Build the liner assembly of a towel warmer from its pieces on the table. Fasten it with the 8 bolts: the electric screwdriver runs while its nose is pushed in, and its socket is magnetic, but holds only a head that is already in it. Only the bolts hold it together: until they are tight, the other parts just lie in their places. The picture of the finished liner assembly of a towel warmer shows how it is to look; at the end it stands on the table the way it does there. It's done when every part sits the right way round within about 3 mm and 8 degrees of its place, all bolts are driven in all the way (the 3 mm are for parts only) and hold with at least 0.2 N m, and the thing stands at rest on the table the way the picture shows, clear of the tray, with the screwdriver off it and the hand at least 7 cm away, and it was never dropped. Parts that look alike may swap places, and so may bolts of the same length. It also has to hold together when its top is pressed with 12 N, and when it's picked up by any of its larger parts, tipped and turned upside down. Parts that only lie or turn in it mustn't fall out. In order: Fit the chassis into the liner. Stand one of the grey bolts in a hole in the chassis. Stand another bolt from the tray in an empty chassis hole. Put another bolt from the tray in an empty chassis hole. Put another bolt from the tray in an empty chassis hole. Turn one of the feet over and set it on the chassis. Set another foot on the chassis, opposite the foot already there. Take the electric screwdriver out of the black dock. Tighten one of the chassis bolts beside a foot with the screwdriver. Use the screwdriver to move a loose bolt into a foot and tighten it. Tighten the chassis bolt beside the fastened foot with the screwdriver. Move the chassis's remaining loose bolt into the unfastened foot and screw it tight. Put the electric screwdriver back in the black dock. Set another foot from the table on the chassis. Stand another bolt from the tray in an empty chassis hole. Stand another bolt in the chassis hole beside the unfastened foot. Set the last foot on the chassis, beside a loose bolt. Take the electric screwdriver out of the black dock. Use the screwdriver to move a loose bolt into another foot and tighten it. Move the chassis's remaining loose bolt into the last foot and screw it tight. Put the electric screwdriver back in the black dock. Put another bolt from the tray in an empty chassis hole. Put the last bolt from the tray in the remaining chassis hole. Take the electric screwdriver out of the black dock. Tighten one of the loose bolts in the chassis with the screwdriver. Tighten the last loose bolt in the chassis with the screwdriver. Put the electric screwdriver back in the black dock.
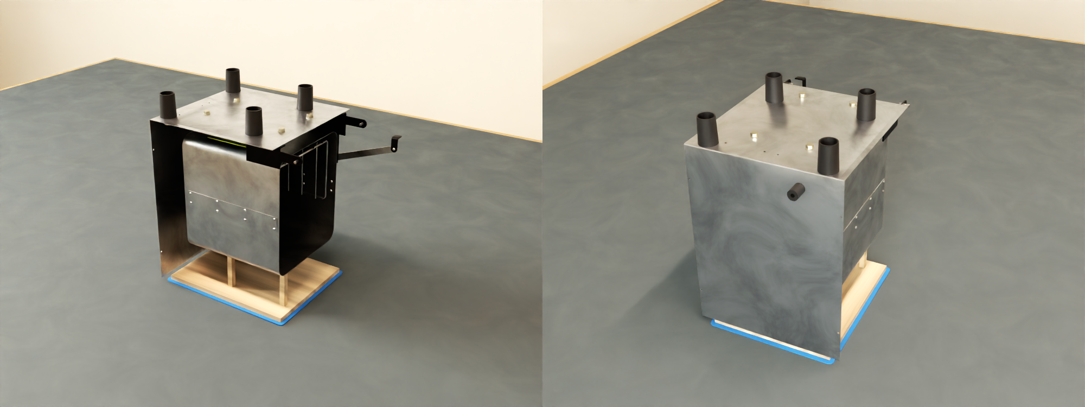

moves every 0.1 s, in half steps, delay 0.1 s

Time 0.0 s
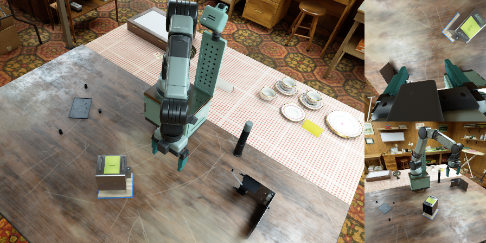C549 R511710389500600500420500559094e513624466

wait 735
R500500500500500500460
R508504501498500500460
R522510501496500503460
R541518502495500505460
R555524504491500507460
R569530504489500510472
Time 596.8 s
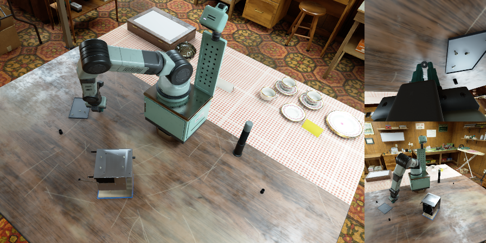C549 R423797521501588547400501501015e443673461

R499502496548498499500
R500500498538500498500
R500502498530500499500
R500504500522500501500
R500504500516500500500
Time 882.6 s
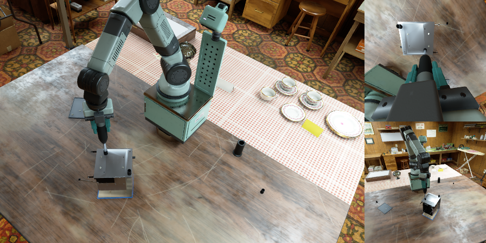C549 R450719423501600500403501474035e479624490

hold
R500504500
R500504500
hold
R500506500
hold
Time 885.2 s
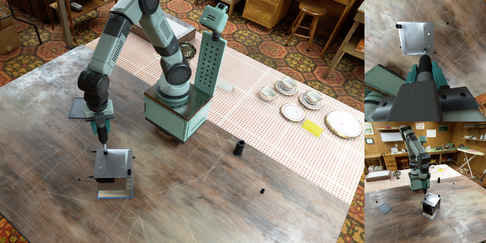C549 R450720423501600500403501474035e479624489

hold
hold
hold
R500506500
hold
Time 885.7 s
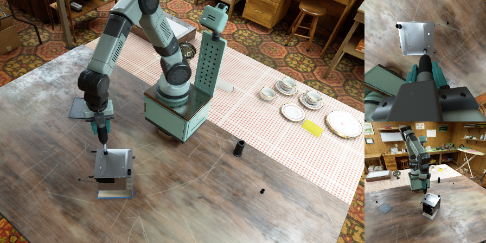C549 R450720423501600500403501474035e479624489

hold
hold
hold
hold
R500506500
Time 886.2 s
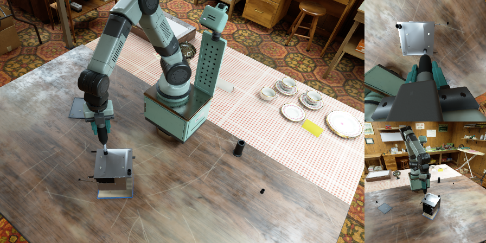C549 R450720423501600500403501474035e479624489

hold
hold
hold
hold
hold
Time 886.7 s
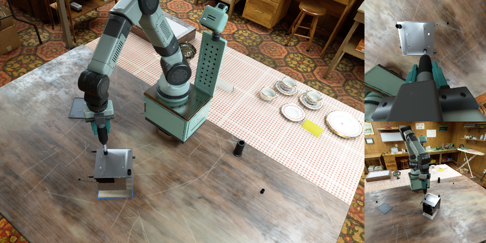C549 R450721423501600500403501474035e478624489

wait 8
R500504500
R500500500
R500492500
R500484500
R500476500
R500460500
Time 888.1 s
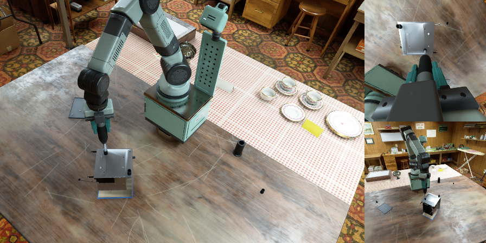C549 R450719423501600500403501474035e479624490

R502454500
R500456500
R500462500
R500474500
R500486500
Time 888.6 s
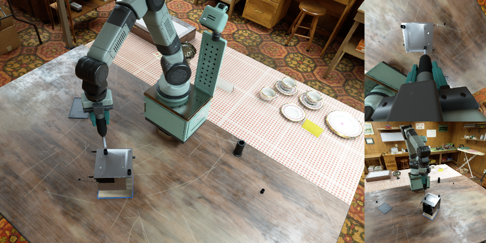C549 R450708423501600500403501474035e484622492

R500492498
hold
R500498500
hold
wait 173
R497498496500506500500
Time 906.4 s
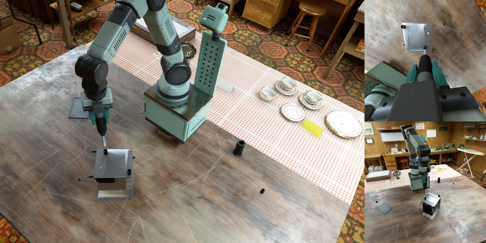C549 R450707423501600500403501474035e484621492

R493500493500514500500
R490502487500524500500
R489502481500530500500
R489502479500532502500
R489502481500532502500
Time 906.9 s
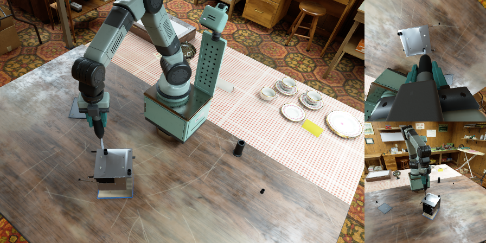C549 R448708420501600500400501493035e482623490

R492500485500528500500
R492500489500522500500
R495500493500512500500
R497498496500506500500
hold
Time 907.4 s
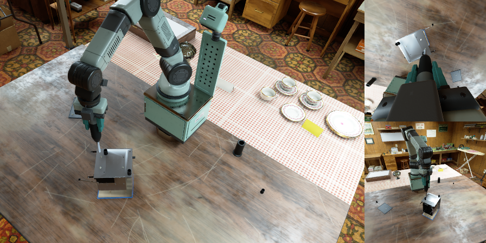C549 R446709417500600500401500513035e480624486

R500498498
hold
hold
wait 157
R500500502
R501508504
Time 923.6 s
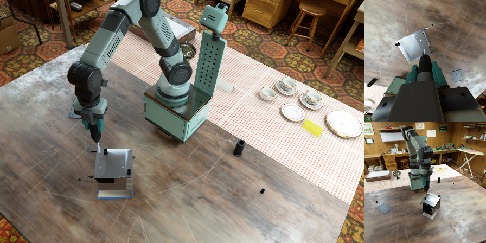C549 R446709416500600500401500514035e480624486

R501520508
R501528510
R501530508
R501528504
R500520502
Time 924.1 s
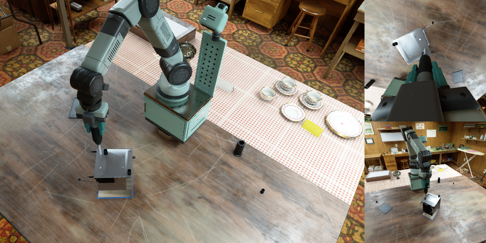C549 R446716418500600500401500514035e479625486

R500510500
R500504500
hold
hold
R500498500
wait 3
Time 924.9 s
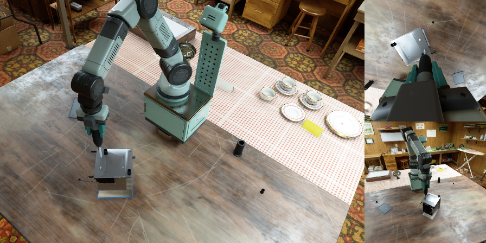C549 R446718418500600500401500514035e478626485

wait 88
R500500500
R500502500
R500502500
R500502500
R500502500
hold
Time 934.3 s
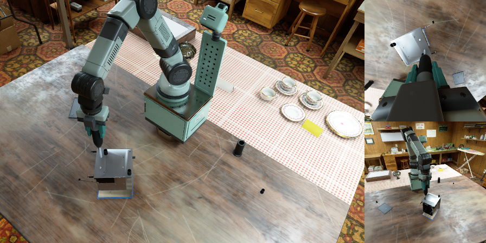C549 R446719418500600500401500514035e477626485

R500500500
hold
R500500500
R500502500
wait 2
R500504502
hold
R500504500
R500504500
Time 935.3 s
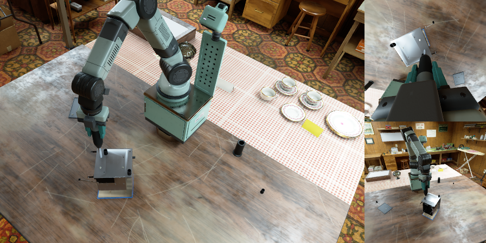C549 R446720418500600500401500514035e477626485

hold
hold
hold
R500506500
hold
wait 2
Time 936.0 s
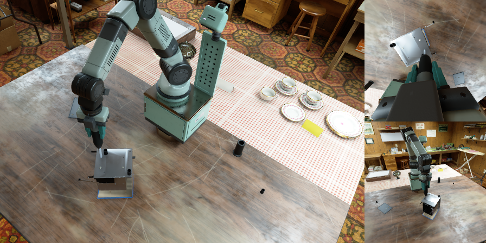C549 R446720418500600500401500514035e477626485

hold
hold
hold
hold
R500506500
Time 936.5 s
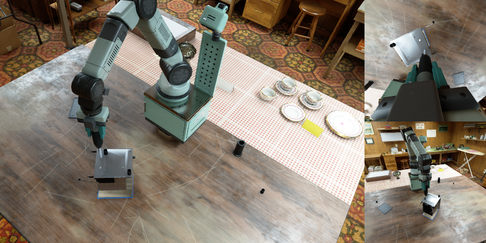C549 R446720418500600500401500514035e477626485

hold
hold
hold
hold
hold
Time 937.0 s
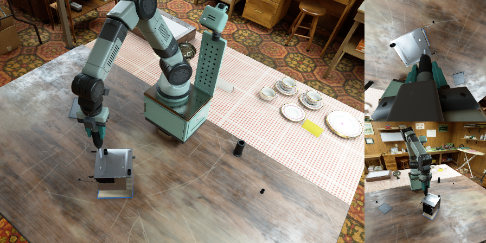C549 R446720418500600500401500514035e477626485

R500506500
hold
hold
hold
hold
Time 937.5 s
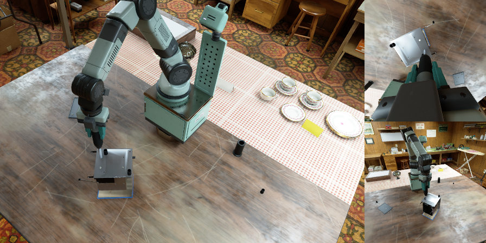C549 R446721418500600500401500514035e477626484

hold
R500506500
hold
hold
hold
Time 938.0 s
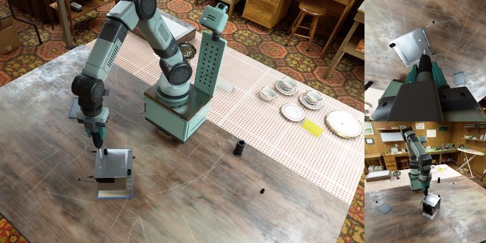C549 R446721418500600500401500514035e477626484

hold
hold
hold
hold
hold
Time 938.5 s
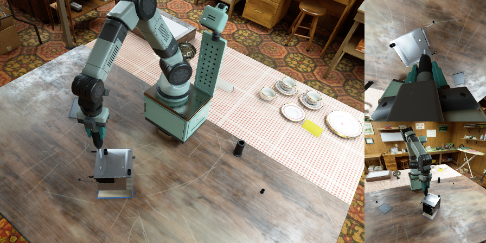C549 R446721418500600500401500514035e477626484

hold
hold
hold
hold
hold
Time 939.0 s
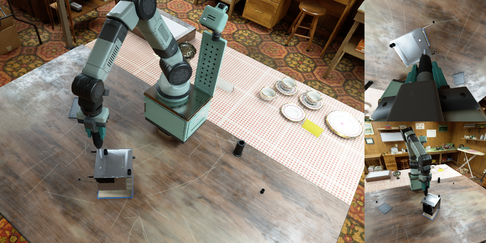C549 R446721418500600500401500513035e477626484

hold
hold
hold
hold
hold
hold
R500506500
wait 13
R500498500
R500492500
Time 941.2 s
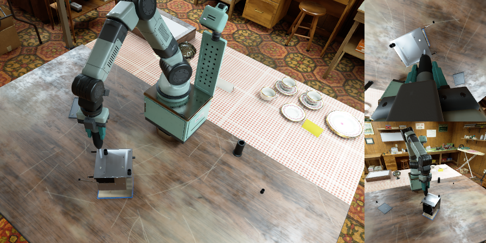C549 R446721418500600500401500514035e477626484

R500484500
R500470500
R500456500
R500452500
R500458500e508494511
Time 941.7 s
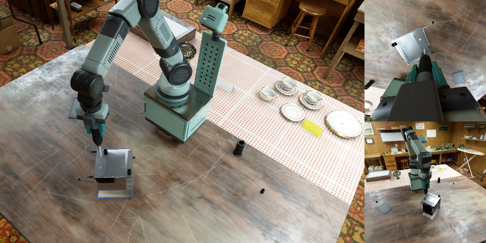C549 R446715418500600500401500514035e479625486

R500466500
R498478500
R500484500
hold
hold
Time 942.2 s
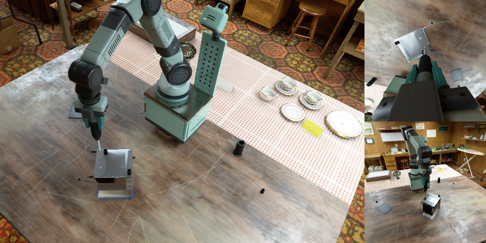C549 R446708418500600500401500514035e481624488

hold
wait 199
R500498498
R500498490
R501500478
R501500464
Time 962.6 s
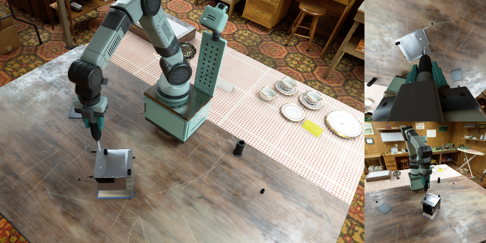C549 R446708417500600500401500514035e480624487

R501500453
R503500453
R502500459
R500500474
R500500486
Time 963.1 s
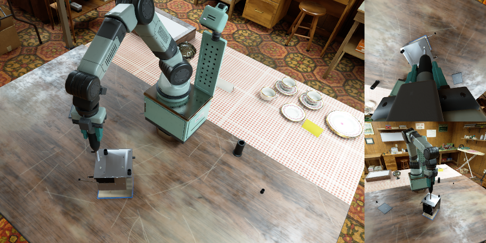C549 R447708406500600500401500514035e476628479

R501498494
hold
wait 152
R502498500500502502500
R510504499501502506500
R519510495504500512500
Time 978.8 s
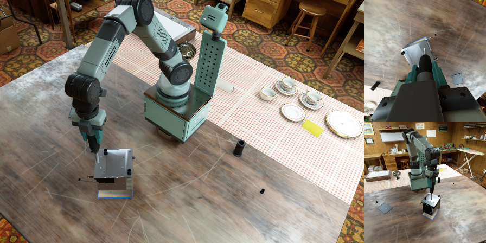C549 R447709405500600500401500514035e475629478

R529514494507498519500
R535518493510500523500
R533522493509500521500
R527524494507500517500
R514524498504500512500
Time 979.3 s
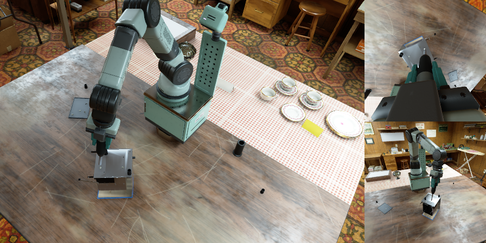C549 R454714403483598506403482514035e482628474

R504522499
R498516500
R498508502
R498502502
hold
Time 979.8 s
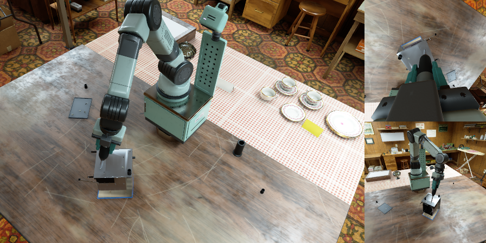C549 R456719403478597508404477513035e483628471

R500498500
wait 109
R498498500
R496496503500500498500
hold
hold
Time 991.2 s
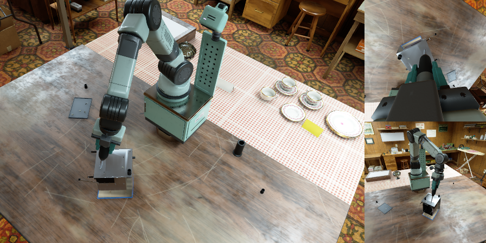C549 R455719403479597507403478513035e482628472

hold
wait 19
R500500500
hold
hold
hold
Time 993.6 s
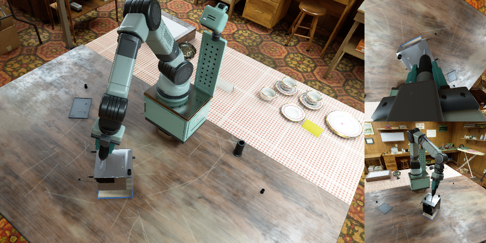C549 R455720403479598507403478513035e482628472

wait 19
R500498500
R500500500
R500502500
R498502500
R498502500
hold
R500502500
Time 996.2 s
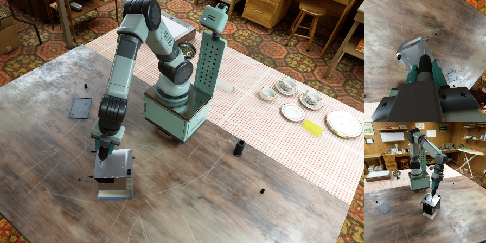C549 R455720403479597507403478513035e482629471

hold
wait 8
R500500500
hold
hold
hold
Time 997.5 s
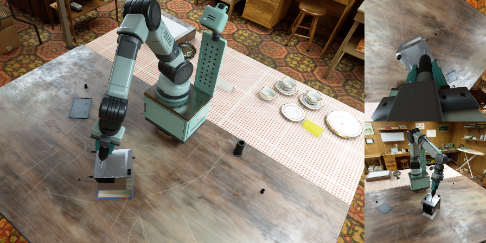C549 R455721403479597507403478513035e482629471

hold
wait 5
R500498500500496498500
R500498500502488498500
R500498500504480497500
R502498500504478497500
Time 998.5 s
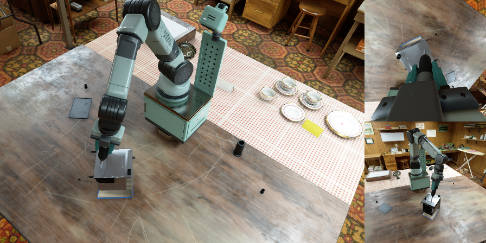C549 R455721403479597507403478509035e482629471

R502498498506478497500
R502498498506478497500
R500498500504482497500
R500498502502490498500
hold
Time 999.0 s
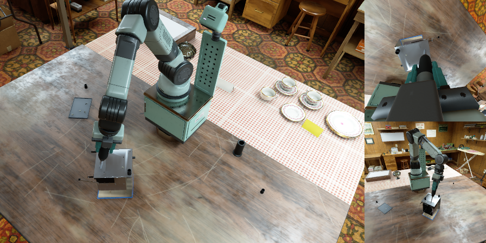C549 R455721403479597508403480488035e480629472

R502498500
hold
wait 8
R500500500
hold
hold
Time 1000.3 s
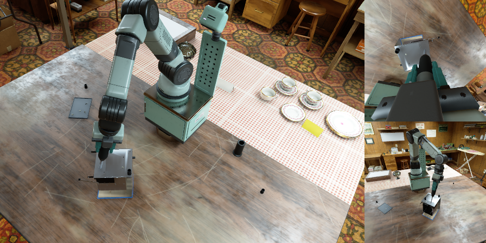C549 R455721403479597508403480487035e480629471

hold
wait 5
R502498500
R502490500
R502480500500500498500
R496474501497500492500
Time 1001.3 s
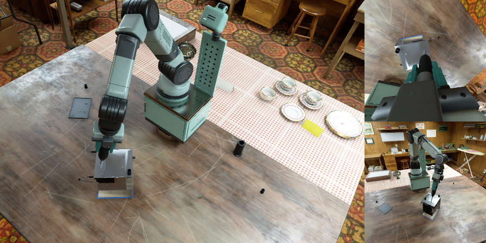C549 R455720403479598508403480487035e481629472

R484472504494500487500
R475468510491500481500e476500530
R474466512490500477500
R483472509493500481500
R502480502494500487500
